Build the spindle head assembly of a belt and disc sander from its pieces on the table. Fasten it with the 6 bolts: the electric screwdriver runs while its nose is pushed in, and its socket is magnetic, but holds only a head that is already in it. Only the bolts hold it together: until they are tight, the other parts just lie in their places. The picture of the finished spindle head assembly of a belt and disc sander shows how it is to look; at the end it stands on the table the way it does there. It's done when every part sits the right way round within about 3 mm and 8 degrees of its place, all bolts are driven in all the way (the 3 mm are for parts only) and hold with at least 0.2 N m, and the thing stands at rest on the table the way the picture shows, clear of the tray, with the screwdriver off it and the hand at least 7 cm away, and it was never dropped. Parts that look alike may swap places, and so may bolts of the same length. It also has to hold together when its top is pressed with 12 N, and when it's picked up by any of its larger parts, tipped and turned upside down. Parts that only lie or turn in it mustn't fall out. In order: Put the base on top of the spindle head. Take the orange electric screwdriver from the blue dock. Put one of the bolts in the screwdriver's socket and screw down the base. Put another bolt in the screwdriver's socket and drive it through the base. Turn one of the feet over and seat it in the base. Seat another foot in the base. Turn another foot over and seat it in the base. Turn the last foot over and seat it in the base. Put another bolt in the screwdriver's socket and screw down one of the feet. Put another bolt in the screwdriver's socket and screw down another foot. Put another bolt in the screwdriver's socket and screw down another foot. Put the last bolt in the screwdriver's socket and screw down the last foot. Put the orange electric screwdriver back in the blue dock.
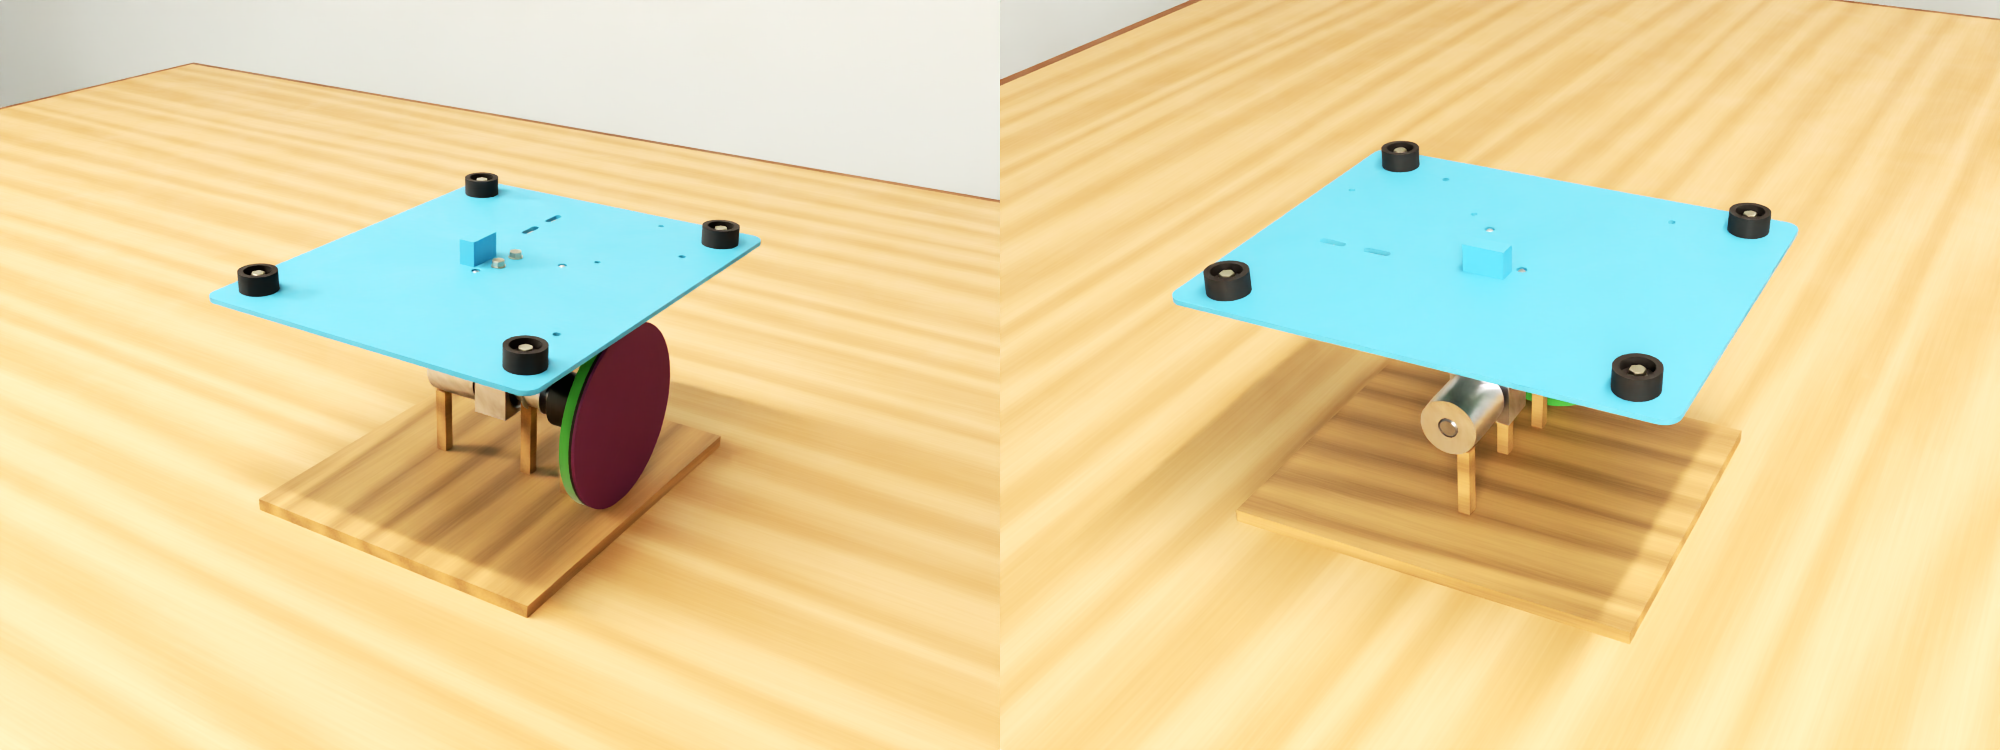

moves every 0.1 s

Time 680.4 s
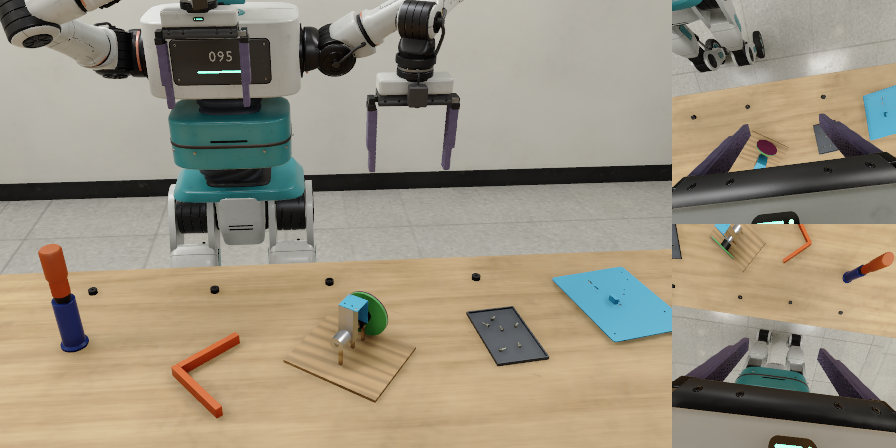C530 R445593531501600502400501493128e375551523 L538618519499600499600501509128e568542588

hold
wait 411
B500500502
R502500500500499500500 L502500502500499500500 B500500508
R505500500500498500500 L506500506500498500500 B500500516
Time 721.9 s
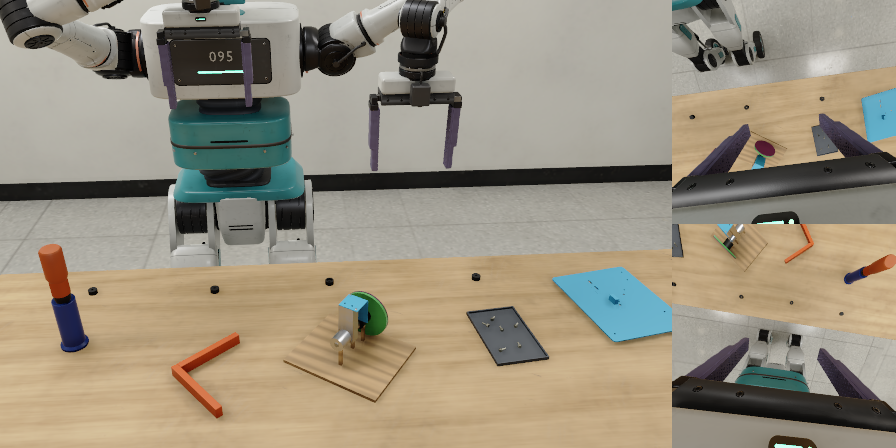C530 R447593531501600502400501490128e376551523 L540617522499600499599501511128e568543590

R508500501500497500500 L509500510500498500500 B500500525
R509500501500497500500 L510500512500497500500 B500500533
R510500501500497500500 L510500513500496500500 B500500541
R509500502500497500500 L510501514500496500500 B500500548
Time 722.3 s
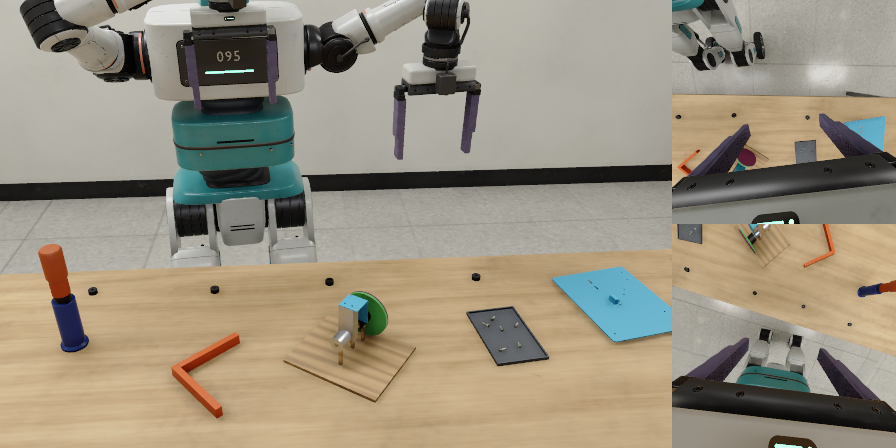C530 R458593533500600502403501477128e389551516 L551617536499600498597501525128e572547609

R509500503500497500500 L509500513500497500500 B500500555
R508500503500497500500 L508500512501497500500 B500500560
R507500502500497500500 L506500512501497500500 B500500566
R506500502500497500500 L504500511 B500500570
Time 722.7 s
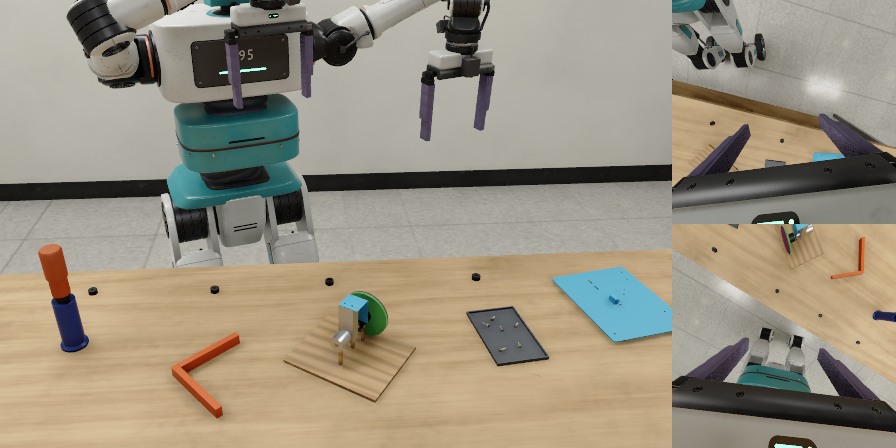C530 R478593539500600502412501452128e411551509 L567618567499600498587502549128e572552639

R505500503499497500500 L503500510500498499500 B500500574
R504500503 L502500509 B500500577
R504500502500499499500 L502500507501498500500 B500500579
R503500501 L501500506e498500503 B500500580
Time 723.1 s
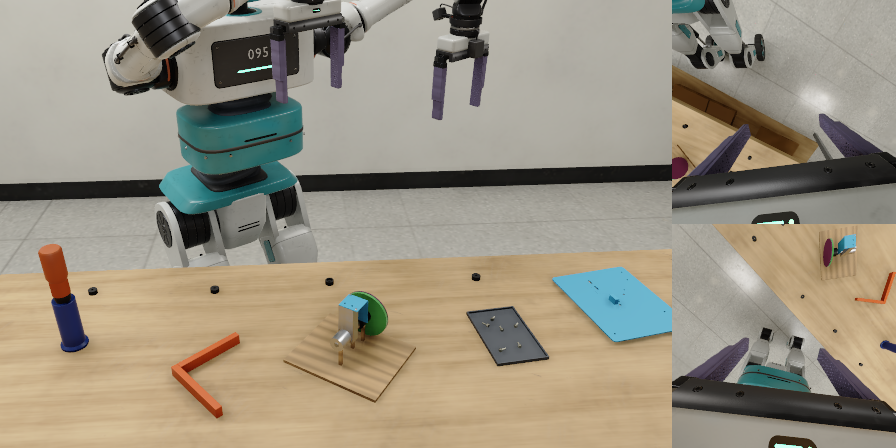C530 R495593551500600502428501430128e438551506 L574618602500600498571501571128e561556672

R501500501500499500500 B500500580
B500500579
B500500577
R499500499500501500500 L500500498e499494498 B500500574
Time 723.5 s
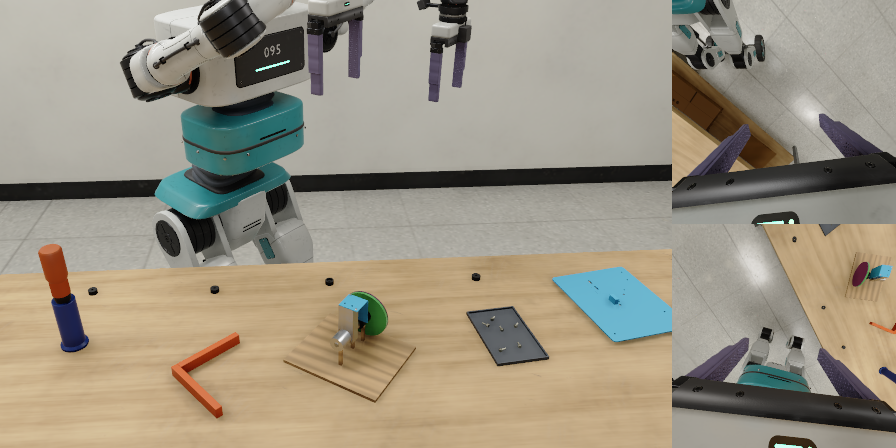C530 R507593564499600501446501416128e464551508 L572618631500600498554501584128e541556700

R498500498 L501500496500501500500 B500500570
R498500496500501500500 L501500494 B500500566
R498500496500502500500 L502500493500502500500 B500500561
R498500495500502500500 L503500491 B500500556
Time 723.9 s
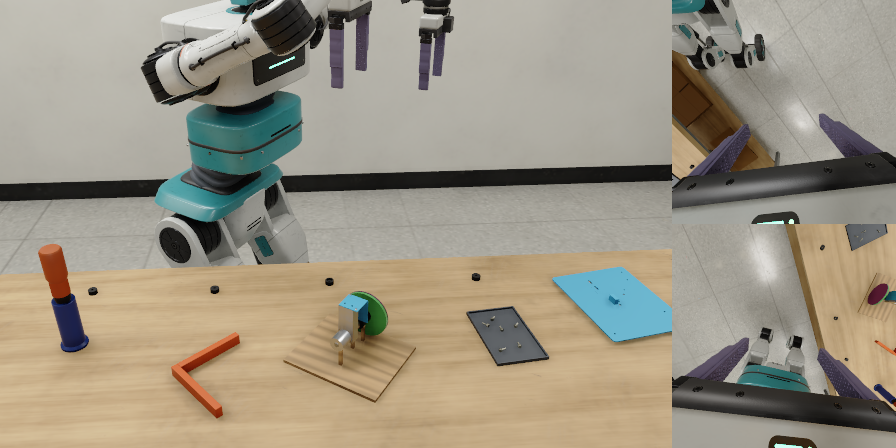C530 R515593579499600501464500407128e484551514 L565618657501600498535502594128e521553716

R498500494500502500500 L503500490501502500500 B500500549
R497500493500503500500 L504500489501503500500 B500500542
R496500492500503500500 L506499487500503500500 B500500534
R497500492500503500500 L506499486500503500500 B500500526
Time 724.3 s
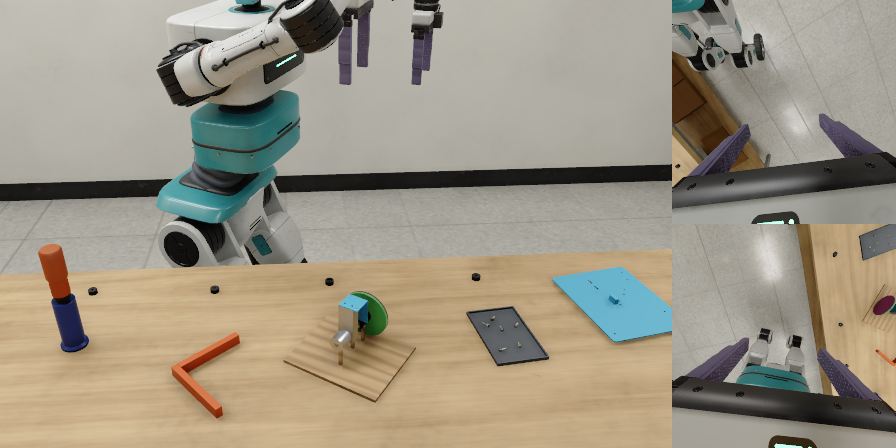C530 R517593584499600501471500404128e495551517 L561618667501600499527501596128e510548721

R497500491501504500500 L507500485500504500500 B500500518
R497500491500504500500 L507500484499504500500 B500500509
R497500491500503500500 L507500484499503500500
R497500492500503500500 L506500487500503499500
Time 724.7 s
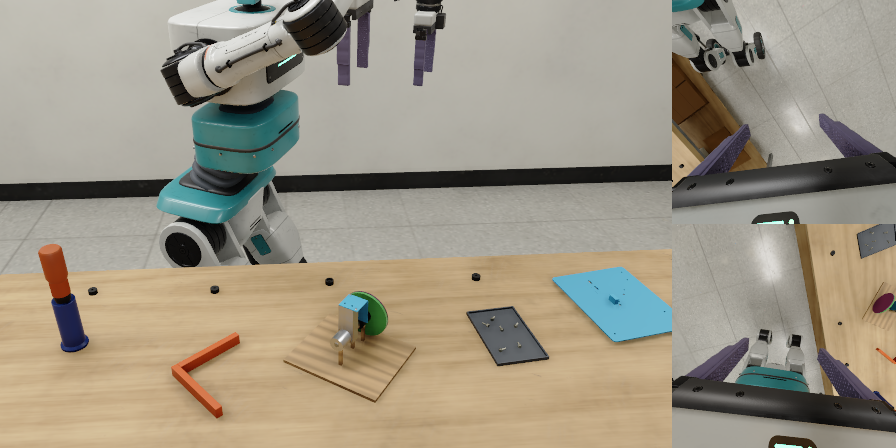C530 R516593582499600501468501405128e496551515 L563618663501600498530501595128e510543718

R498500494 L504500491
R499500498500501500500 L502500496500501500500
R499500500 L501500499
hold
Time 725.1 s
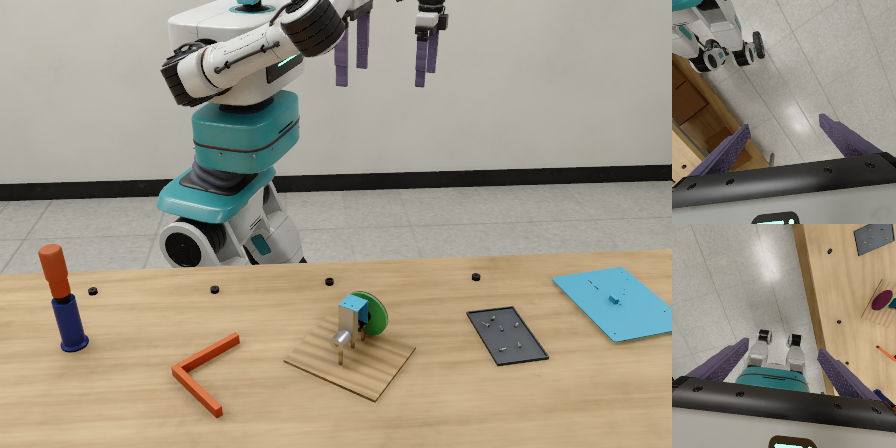C530 R516593581499600501467501406128e496551514 L564618661501600499532501595128e512542716

hold
hold
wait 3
B506500501
L500500501 B518500502
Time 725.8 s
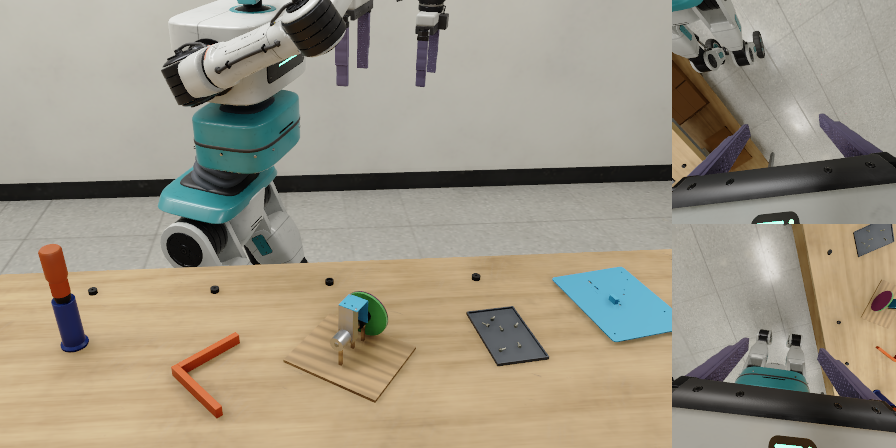C530 R517593581499600501467501406128e497551514 L565617661501600499532501595128e513542716

R502501500 L501501501 B532500504
R504501501 L501502501 B544500505
R503501501500499501500 L500501502500499501500 B553500506
R501500501 L500500503 B558501507
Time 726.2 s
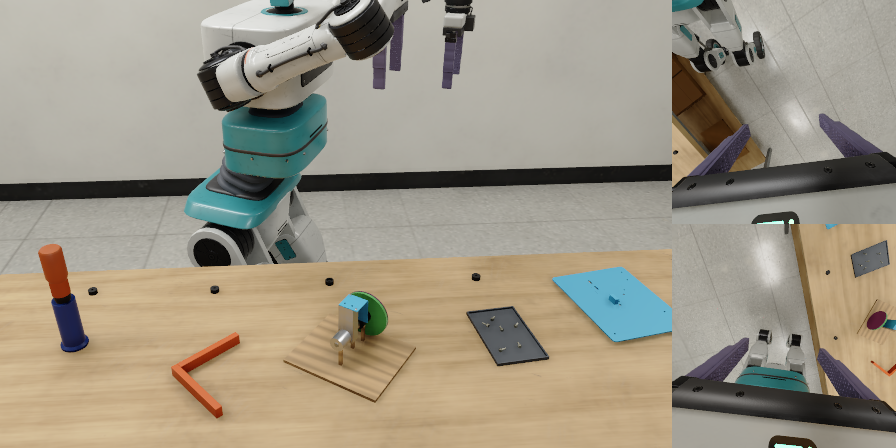C530 R538593576499600501469501405128e515551509 L583617657501600498529501596128e528542711

L500500502 B559501508
R500500501 B558500507
B552500506
B544500505
